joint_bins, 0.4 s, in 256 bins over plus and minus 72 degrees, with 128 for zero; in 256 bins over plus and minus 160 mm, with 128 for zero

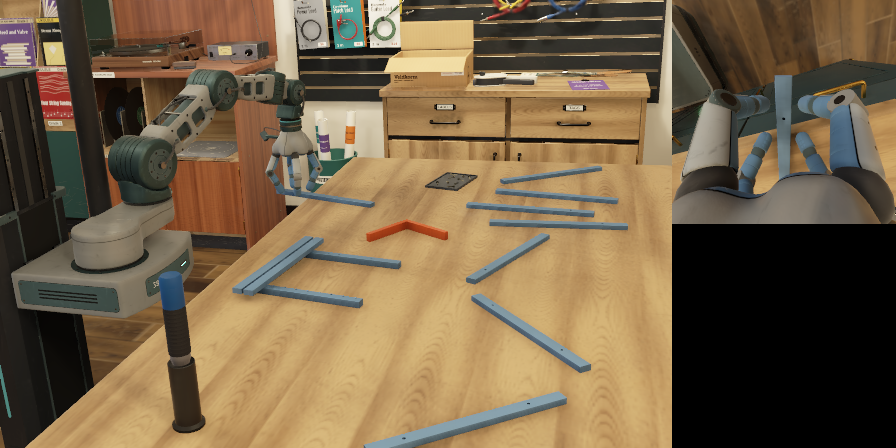R joints -89 17 55 52 0 72 44, 223 662 786, 0 0 -100, 88 47 0, 58, tips 0 -39 158, 38 0 158, 0 38 158, -38 0 157. Torso joints 470. Base. Camera 1007 -1332 1400, -30 90 -32, 95 30 -5

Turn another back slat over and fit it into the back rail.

126 126 129 128 128 127 132 91 128 128 128 128 128 128 128 128 128 128 128 128 128 128 128 128
